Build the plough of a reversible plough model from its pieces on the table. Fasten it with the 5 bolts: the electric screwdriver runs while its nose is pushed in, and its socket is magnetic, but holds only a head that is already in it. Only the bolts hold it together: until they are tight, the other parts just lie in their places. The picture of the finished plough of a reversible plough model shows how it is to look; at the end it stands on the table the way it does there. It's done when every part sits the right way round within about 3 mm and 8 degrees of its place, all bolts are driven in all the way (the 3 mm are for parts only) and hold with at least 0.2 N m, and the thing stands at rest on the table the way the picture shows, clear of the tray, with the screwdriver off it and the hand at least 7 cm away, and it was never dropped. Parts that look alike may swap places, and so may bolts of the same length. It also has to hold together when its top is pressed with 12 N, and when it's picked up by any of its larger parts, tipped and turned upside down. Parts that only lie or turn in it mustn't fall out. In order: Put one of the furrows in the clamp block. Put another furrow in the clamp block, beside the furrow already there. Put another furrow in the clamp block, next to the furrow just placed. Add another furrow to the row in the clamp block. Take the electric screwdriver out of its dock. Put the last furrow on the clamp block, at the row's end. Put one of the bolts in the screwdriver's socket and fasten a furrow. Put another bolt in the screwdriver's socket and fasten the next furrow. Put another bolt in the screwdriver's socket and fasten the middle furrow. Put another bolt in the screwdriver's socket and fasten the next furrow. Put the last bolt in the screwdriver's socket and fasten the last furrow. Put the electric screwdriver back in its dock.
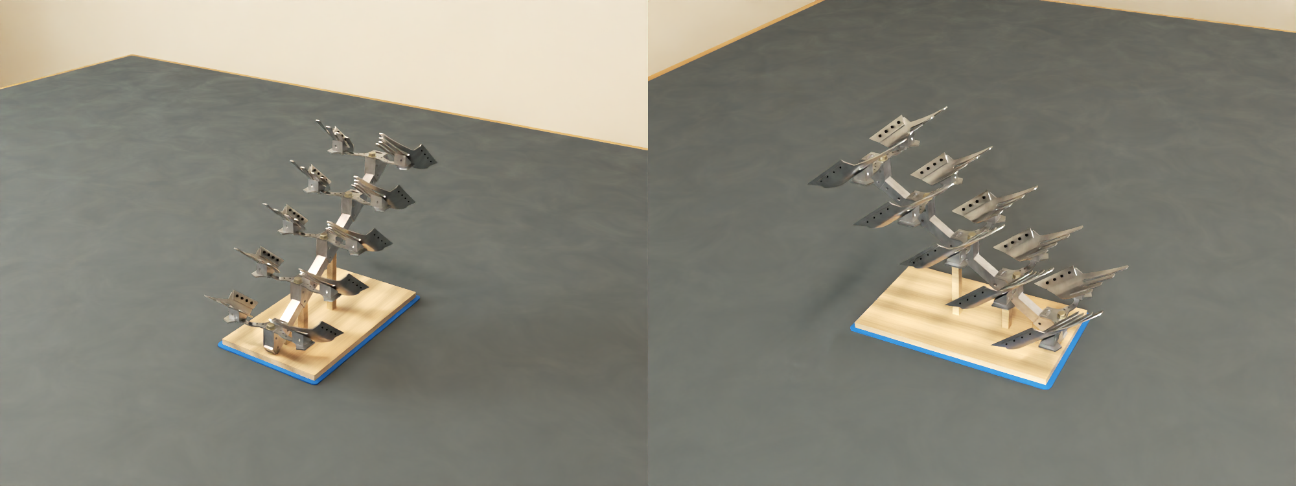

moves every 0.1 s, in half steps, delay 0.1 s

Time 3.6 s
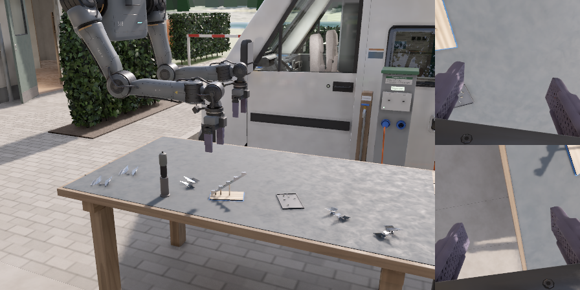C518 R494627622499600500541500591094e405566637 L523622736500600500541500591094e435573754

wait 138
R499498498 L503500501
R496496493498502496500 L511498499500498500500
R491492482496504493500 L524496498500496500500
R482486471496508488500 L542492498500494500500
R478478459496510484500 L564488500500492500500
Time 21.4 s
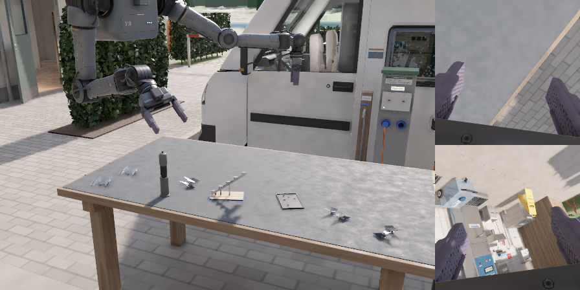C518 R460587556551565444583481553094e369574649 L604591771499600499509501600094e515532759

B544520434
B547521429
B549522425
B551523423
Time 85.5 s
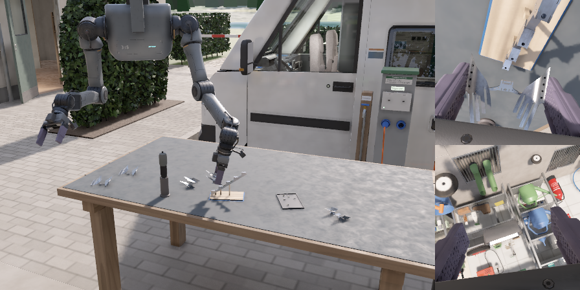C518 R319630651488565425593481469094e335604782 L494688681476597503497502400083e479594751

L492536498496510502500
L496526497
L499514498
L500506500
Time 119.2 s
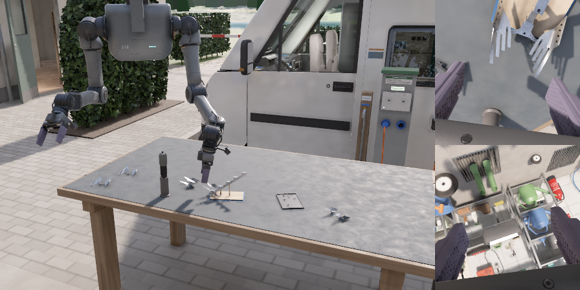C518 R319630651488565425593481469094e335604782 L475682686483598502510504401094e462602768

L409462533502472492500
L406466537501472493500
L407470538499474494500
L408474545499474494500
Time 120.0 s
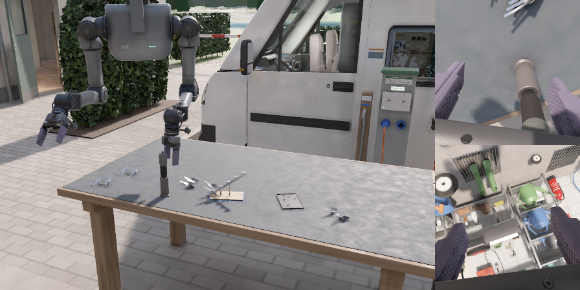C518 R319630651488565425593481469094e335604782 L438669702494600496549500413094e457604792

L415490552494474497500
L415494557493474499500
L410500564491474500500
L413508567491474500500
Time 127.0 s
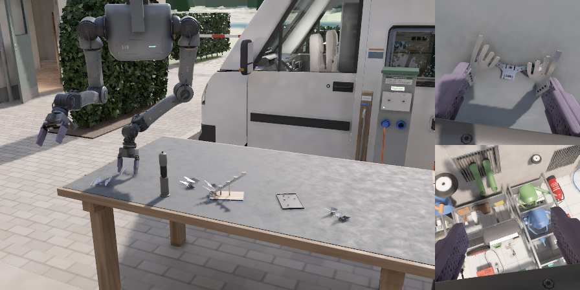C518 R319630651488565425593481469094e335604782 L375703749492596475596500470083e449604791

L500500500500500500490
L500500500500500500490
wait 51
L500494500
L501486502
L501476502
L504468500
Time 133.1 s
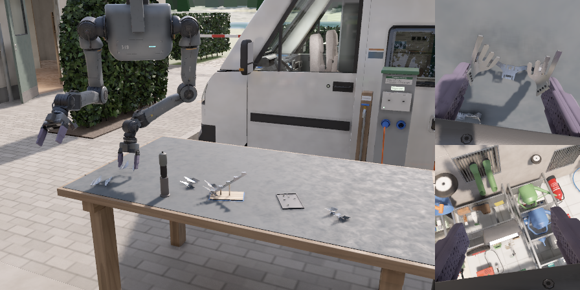C518 R319630651488565425593481469094e335604782 L377696749492597475596501472083e454604792

L553486472504480503500
L568482461505472504500
L579480453507468505500
L583482451507466505500e540494524
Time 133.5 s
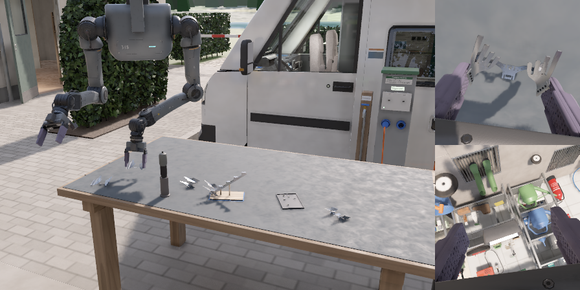C518 R319630651488565425593481469094e335604782 L392691740493597478600505492083e464604797

L585482450507464505500
L587482451507464505500
L588482448507464505500
L588484448507466505500
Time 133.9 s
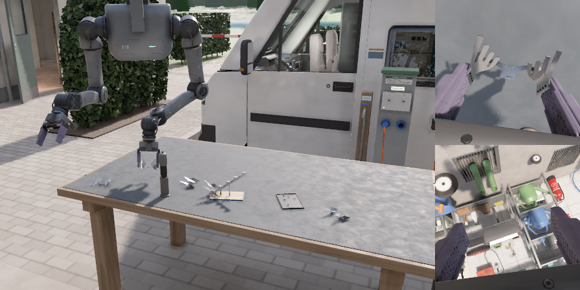C518 R319630651488565425593481469094e335604782 L409688731494598482598509517083e468602801

L588484448506464503500
L585486452506464503500
L588486453506464503500
L588486453506464503500
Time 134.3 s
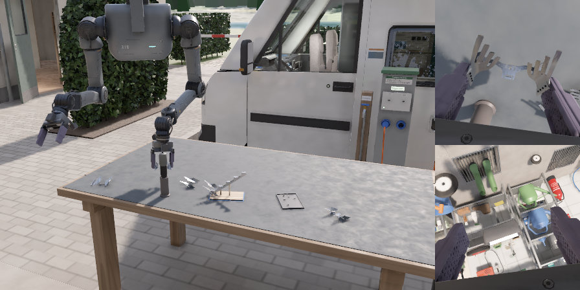C518 R319630651488565425593481469094e335604782 L428684720495599486590511543083e465602806

L589486450505464502500
L593488448505464502500
L592490451507464501500
L589490455507464501500
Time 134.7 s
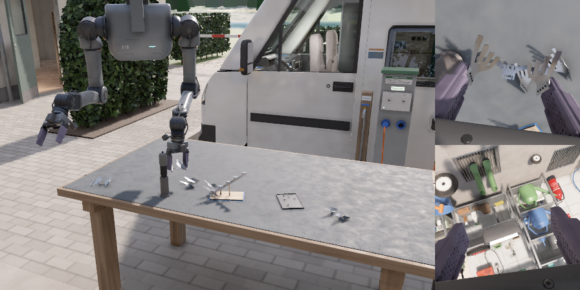C518 R319630651488565425593481469094e335604782 L451682708497599490571509569083e456603801

L588492453505464502500
L595494449506464499500
L598494445506464499500
L596496446504464500500
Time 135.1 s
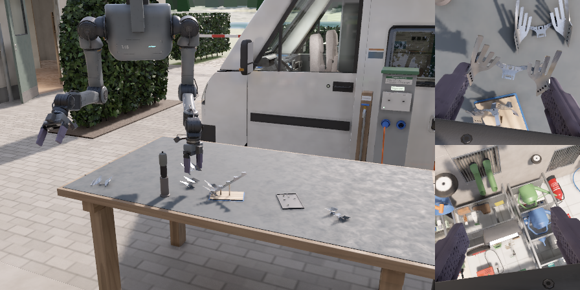C518 R319630651488565425593481469094e335604782 L472680697498600494549506587083e455604786

L589500450504464500500
L585504452506464499500
L582508454505466497500
L574512460504470498500
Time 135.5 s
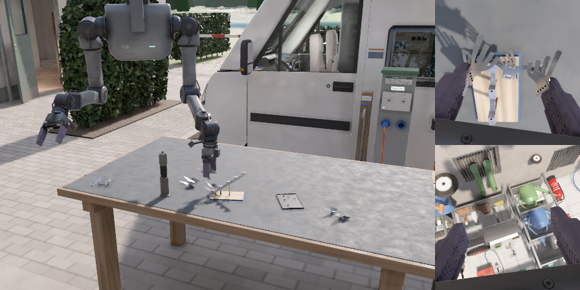C518 R319630651488565425593481469094e335604782 L491681686499600498524502597083e461602769

L559518471504476498500
L545520478501484497500
L528524485501490497500
L514526492500494500500
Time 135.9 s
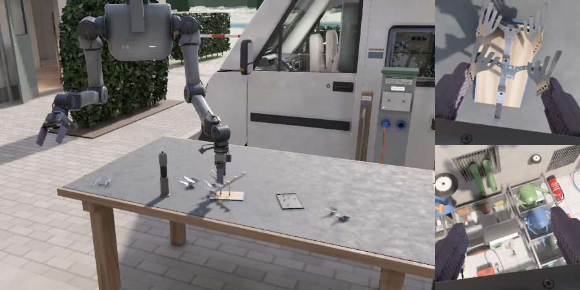C518 R319630651488565425593481469094e335604782 L501686681500600500511500599083e467599758

L504522495
L500516500500500500500
L499510503
hold
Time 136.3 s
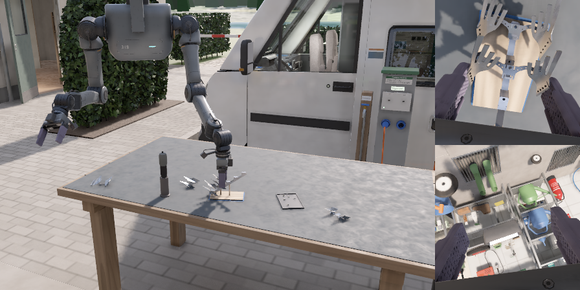C518 R319630651488565425593481469094e335604782 L502690681500600500510500600083e468598756

hold
hold
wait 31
L500504500500500496500
L500506500501500493500
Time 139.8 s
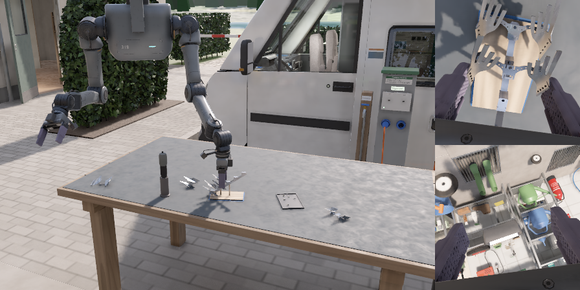C518 R319630651488565425593481469094e335604782 L502690680501600500510500600083e468598756

L500506500500500491500
L500504500499500489500
L501504502499500489500
L501504502500500491500
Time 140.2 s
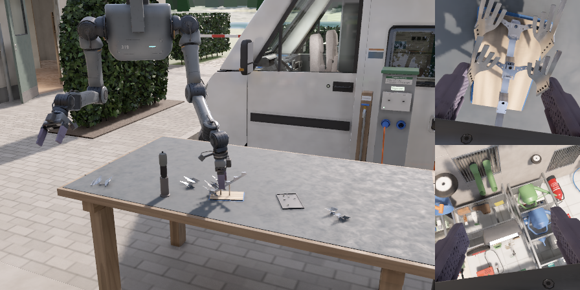C518 R319630651488565425593481469094e335604782 L501692681509600500510500600083e468599757

L502502499
L502504499499500498500
L501504497
L499504498
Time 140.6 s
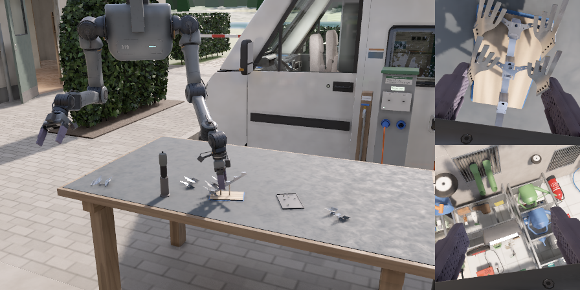C518 R319630651488565425593481469094e335604782 L502692681511599499510500600083e468599758

L500504496
L500504496
L500504496
L499502494
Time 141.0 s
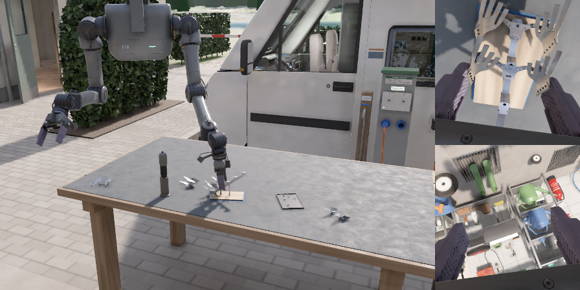C518 R319630651488565425593481469094e335604782 L502692680511599500510499600083e468598757

hold
L499504494
L499504498498498501500
L498504501497498504500
L497504504498500505500
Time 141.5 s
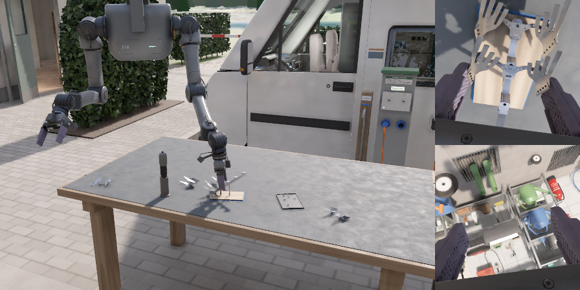C518 R319630651488565425593481469094e335604782 L502692680510599500509499600083e468598757

L496504505501500506500
L493504504
L494504501502500504500
L493504499500500504500
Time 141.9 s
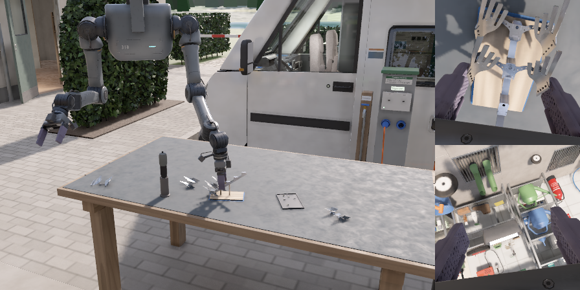C518 R319630651488565425593481469094e335604782 L501692680507600500509500600083e468598756

L493506499
L493506499500500504500
L495504498501500506500
L496504502499500507500
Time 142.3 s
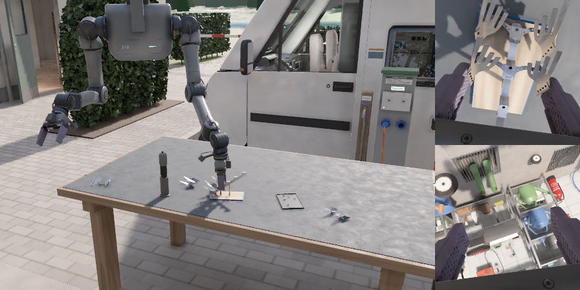C518 R319630651488565425593481469094e335604782 L501692680504600500509500600083e468598755

L500502504499500507500
L502502504
L503502501
hold
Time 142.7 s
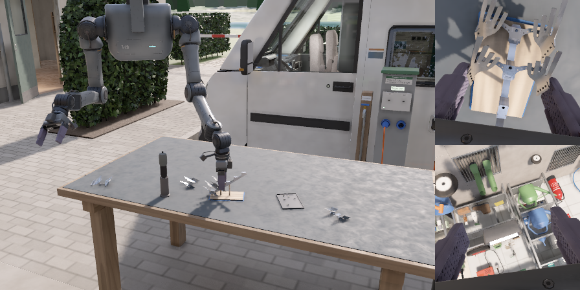C518 R319630651488565425593481469094e335604782 L501692680501600500509500600083e468598755

L500500500
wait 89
L500500500500500500514
hold
hold
